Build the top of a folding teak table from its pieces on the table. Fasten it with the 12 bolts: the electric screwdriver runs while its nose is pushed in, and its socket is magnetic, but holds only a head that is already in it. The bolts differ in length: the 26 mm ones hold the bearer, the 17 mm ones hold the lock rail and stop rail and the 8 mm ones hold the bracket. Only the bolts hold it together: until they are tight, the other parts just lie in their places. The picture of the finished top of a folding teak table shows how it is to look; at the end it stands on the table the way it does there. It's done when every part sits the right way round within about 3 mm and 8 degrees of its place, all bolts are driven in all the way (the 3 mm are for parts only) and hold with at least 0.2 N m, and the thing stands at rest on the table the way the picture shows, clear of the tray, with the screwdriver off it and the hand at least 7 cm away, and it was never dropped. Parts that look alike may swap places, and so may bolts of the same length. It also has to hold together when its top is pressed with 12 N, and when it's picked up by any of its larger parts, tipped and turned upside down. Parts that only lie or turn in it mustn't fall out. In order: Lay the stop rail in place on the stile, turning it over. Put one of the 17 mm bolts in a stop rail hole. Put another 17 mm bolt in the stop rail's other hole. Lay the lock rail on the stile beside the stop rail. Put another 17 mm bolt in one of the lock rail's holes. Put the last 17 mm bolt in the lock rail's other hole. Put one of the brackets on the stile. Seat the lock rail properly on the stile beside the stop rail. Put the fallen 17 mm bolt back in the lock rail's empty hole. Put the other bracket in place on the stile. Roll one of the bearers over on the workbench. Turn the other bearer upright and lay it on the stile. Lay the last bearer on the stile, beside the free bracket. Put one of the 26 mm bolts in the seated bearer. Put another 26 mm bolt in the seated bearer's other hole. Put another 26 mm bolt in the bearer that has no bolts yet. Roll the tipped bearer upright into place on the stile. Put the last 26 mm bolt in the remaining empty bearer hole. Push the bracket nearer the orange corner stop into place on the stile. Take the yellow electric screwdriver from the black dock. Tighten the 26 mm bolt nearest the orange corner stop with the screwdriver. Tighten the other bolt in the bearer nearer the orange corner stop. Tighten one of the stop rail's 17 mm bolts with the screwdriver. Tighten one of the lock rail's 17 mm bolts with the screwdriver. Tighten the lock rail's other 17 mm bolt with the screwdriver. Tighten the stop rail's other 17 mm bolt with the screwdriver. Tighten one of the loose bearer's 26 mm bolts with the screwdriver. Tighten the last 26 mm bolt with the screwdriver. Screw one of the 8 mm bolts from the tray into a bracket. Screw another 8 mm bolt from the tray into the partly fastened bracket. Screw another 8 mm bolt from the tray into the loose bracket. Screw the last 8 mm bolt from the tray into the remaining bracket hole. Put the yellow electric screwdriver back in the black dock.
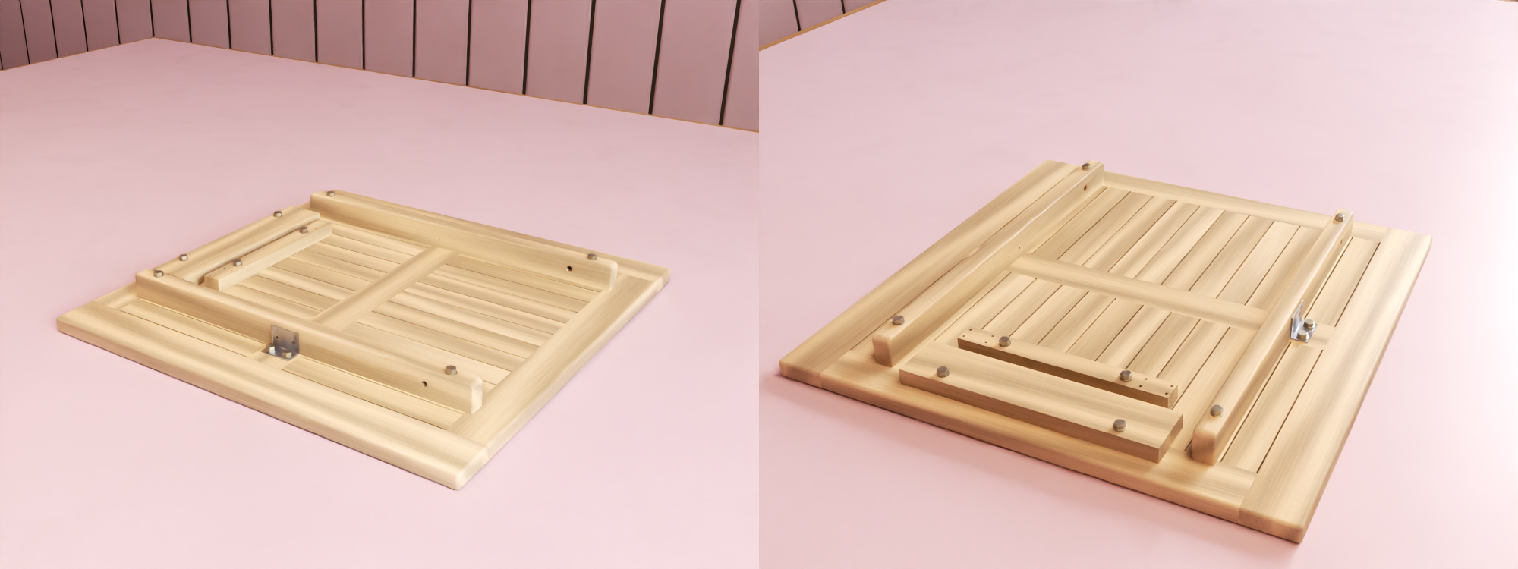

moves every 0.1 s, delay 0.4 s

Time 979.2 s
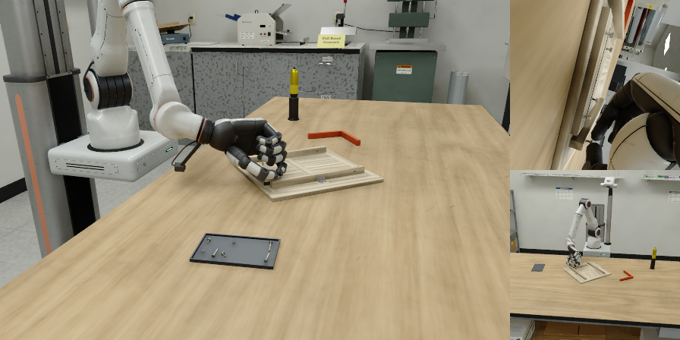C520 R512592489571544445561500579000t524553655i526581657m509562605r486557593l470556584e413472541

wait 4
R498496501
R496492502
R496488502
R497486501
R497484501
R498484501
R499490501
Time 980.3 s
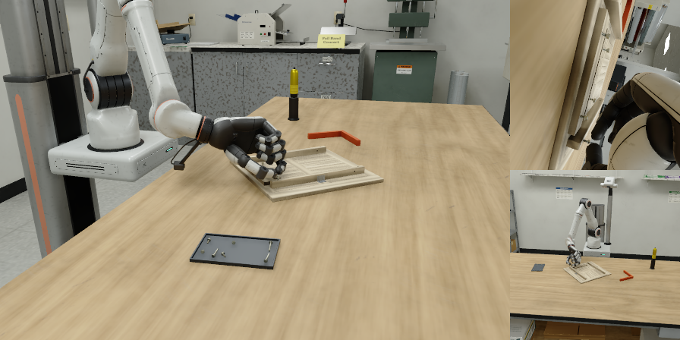C520 R511590490571544445561500579000t524552655i526581657m509562605r486557593l470556585e412471542

hold
hold
hold
hold
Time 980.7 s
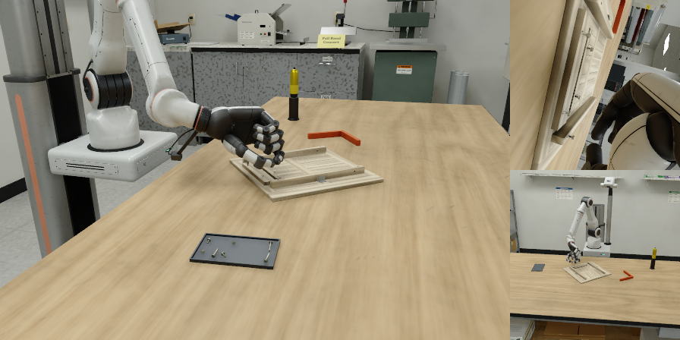C520 R510585490571544445561500579000t524552655i526581657m509562605r486557593l470556585e408468547

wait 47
B500497500
B500488500
B500473500
B500459500
B500449499
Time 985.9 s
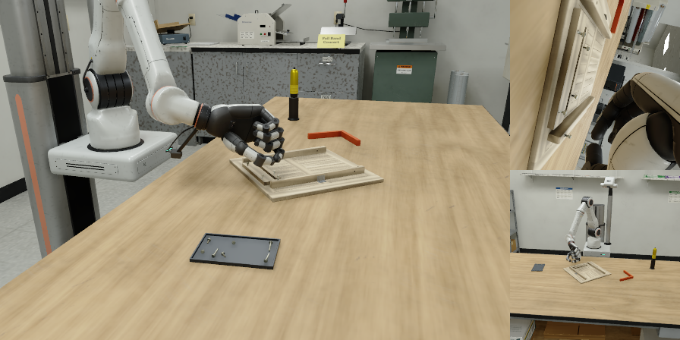C520 R510583490571544445561500579000t524552655i526581657m509562605r486557593l470556585e408468548

B499443499
B499442500
B500444500
B500450499
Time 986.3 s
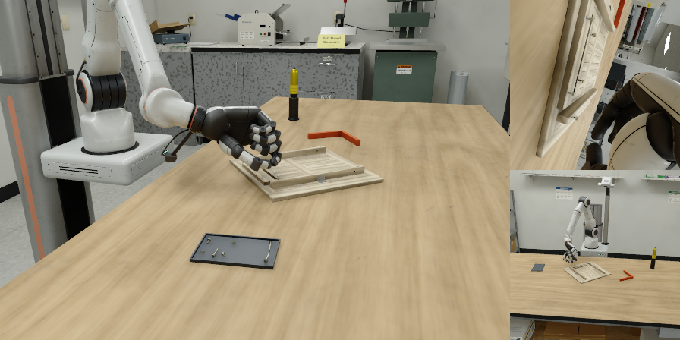C520 R507583481570544444562501579000t524552655i526581657m509562605r486557593l470556585e404468538

B500459499
B500473500
B500487500
hold
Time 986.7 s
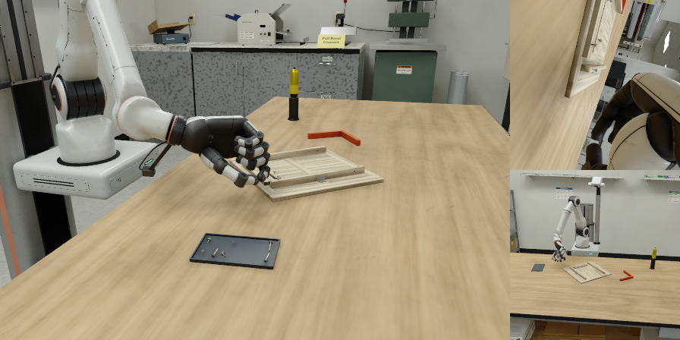C520 R500583459571544445562500579000t524552655i526581657m509562605r486557593l470556585e397468514

hold
hold
hold
hold
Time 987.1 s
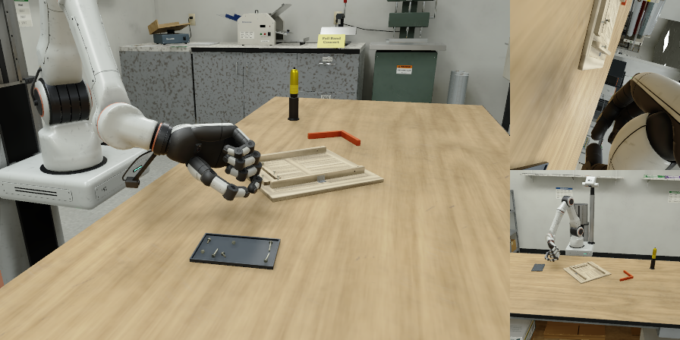C520 R495583444571545445561500579000t524552655i526581657m509562605r486557593l470556585e393468501

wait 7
R500500500499498501500
R500500499499496502500
R500500498498494504500
R500500497497491505500
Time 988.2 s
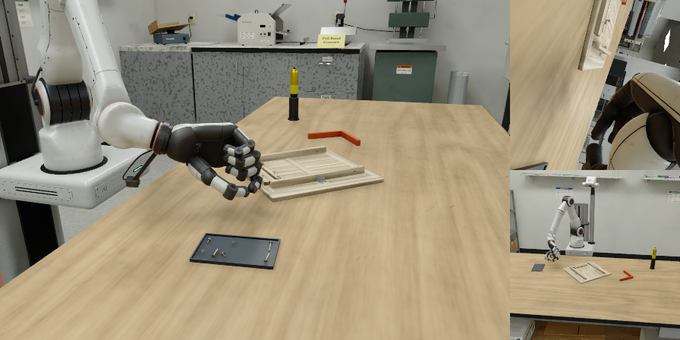C520 R495583444570544445562500579000t524552655i526581657m509562605r486557593l470556585e393468501

R500501497496488507500
R501501496495486509500
R502500496495486509500
R501501496495486509500
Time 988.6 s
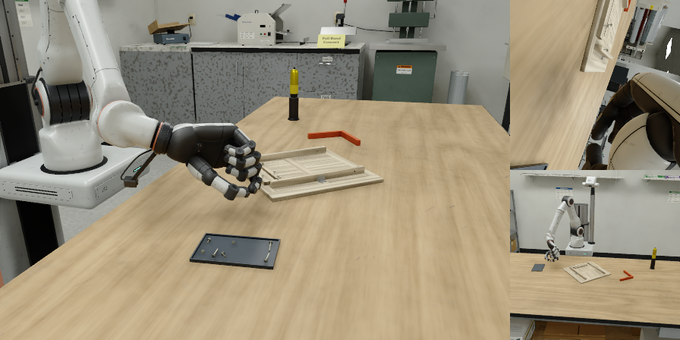C520 R495584444572546448557504582000t524552655i526581657m509562605r486557593l470556585e393468501

R501501495495485509500
R502500495495485509500
R502501496495486509500
R502501497495486509500
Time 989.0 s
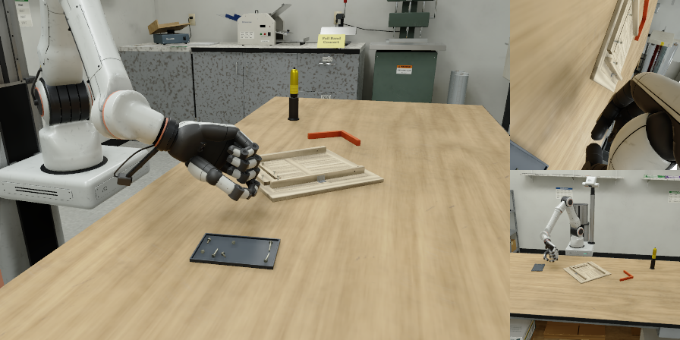C520 R496584443576551459538516591000t524552655i526581657m509562605r486557593l470556585e394469498

R503501497495486509500
R503500496495486509500
R503501496494485509500
R503500496494486509500
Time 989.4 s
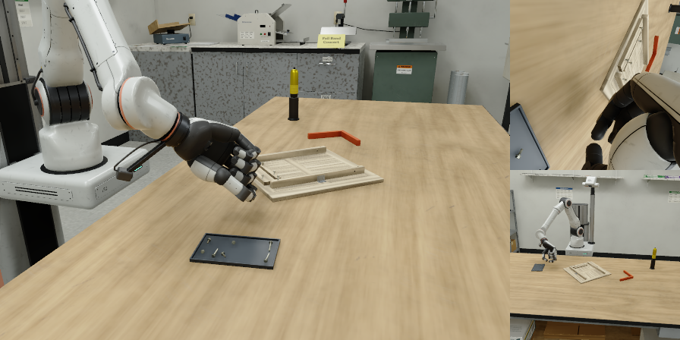C520 R496586442576558472515527595000t524552655i526581657m509562605r486557593l470556585e397472494

R503501497495486510500
R503500497495486510500
R504501497495486509500
R504501497495486509500
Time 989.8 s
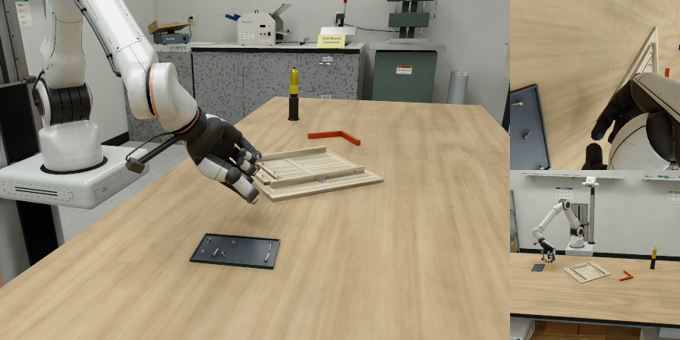C520 R497587440573567483489536593000t524552655i526581657m509562605r486557593l470556585e402475491

R504501498495486509500
R504500498494486509500
R504500498494485509500
R504501498495485509500
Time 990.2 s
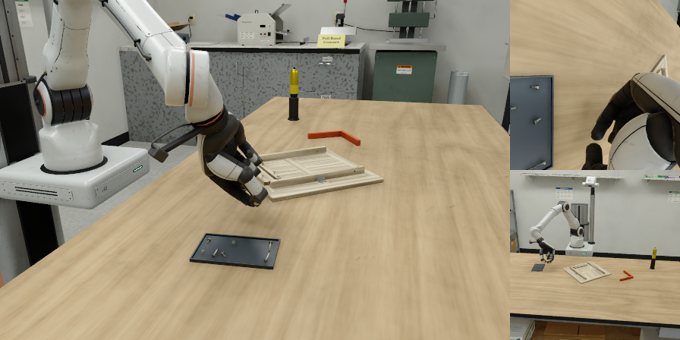C520 R498588439565576493464539585000t524552655i526581657m509562605r486557593l470556585e409480487

R504501499495486509500
R504501499494486509500
R504501499494485509500
R504502499495485509500
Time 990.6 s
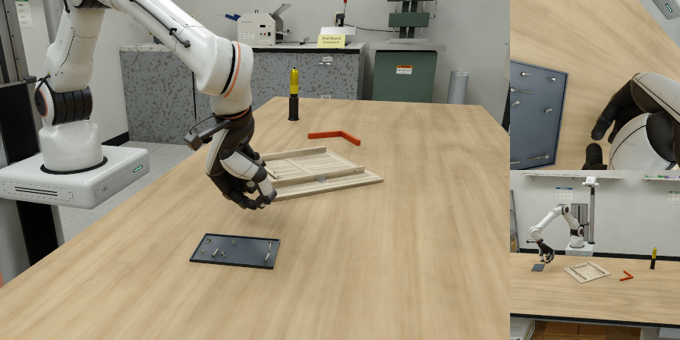C520 R499589438555584500441539571000t524552655i526581657m509562605r486557593l470556585e416485485

R504502499495486508500
R504502499494486508500
R504501499494486509500
R505501500494486509500
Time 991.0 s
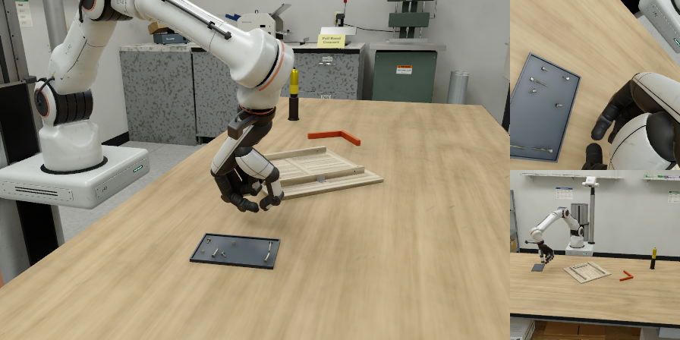C520 R500590437542590504422534552000t524552655i526581657m509562605r486557593l470556585e424491485

R505502500494485509500
R504502500494485509500
R503502500495487508500
R502502500496489507500
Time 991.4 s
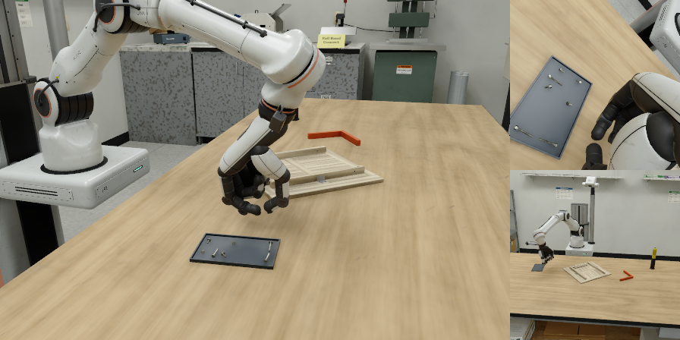C520 R501591435529595505409527531000t524552655i526581657m509562605r486557593l470556585e431498486

R502501500497492505500
R501501501498495503500
R500500500498498502500
hold
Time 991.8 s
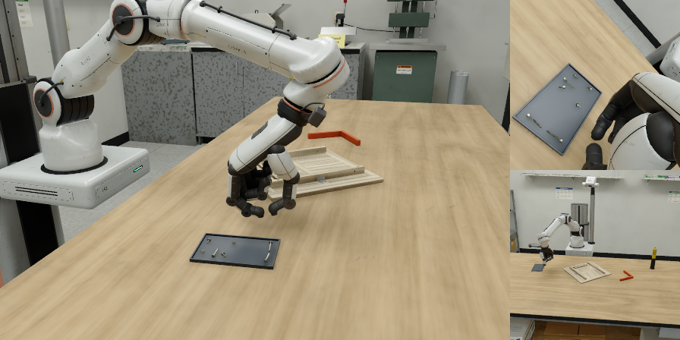C520 R502592435516599502402516509000t524552655i526581657m509562605r486557593l470556585e438503488

R499499501500500500500
R499499501
hold
hold
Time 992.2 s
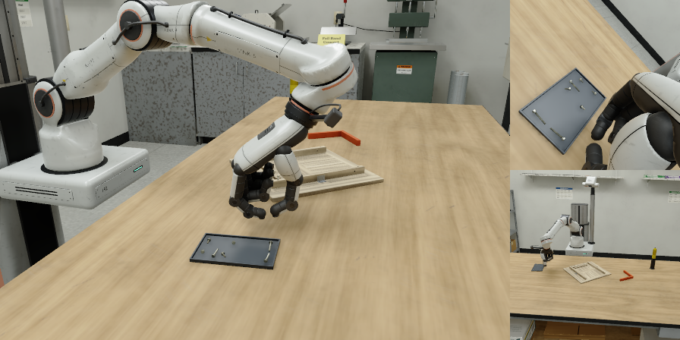C520 R502592434510599500401510499000t524552655i526581657m509562605r486557593l470556585e440506489

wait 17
R499500500
R500503493500501500500
R501507485500503500500
R501510480500503499500
R501510480500503499500
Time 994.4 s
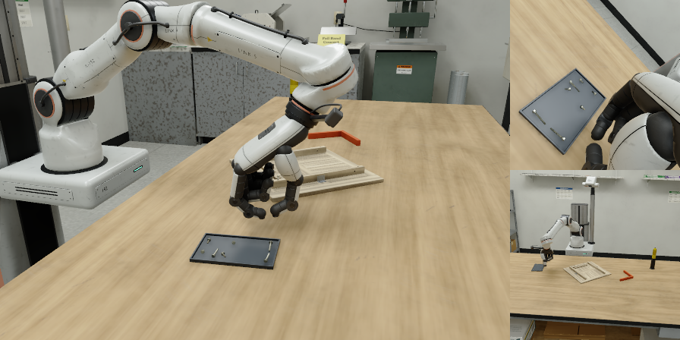C520 R502592434510600500401510499000t524552655i526581657m509562605r486557593l470556585e440506490

R500509485
R500510490499502500500
R500508496
R500507499
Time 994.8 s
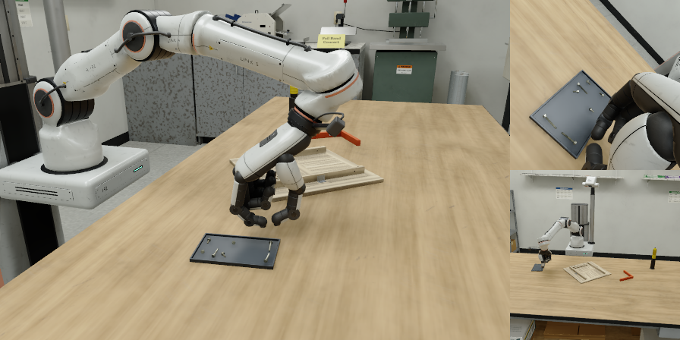C520 R503595429510599500401510503000t524552655i526581657m509562605r486557593l470556585e442512486

hold
R499501501
hold
hold
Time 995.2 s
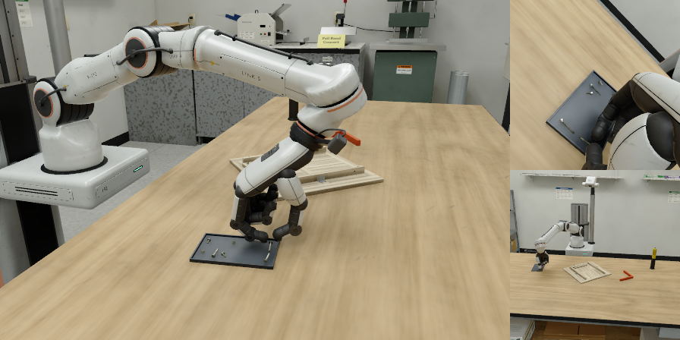C520 R503600424510600499401510506000t524552655i526581657m509562605r486557593l470556585e443518483

hold
hold
hold
R499501500
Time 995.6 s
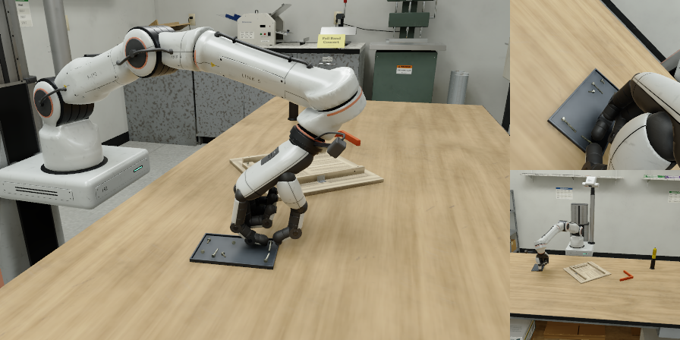C520 R503601424510599499401510506000t524552655i526581657m509562605r486557593l470556585e443518483

R499503500
R499503501
R499501501
R500502501
hold
R499501501
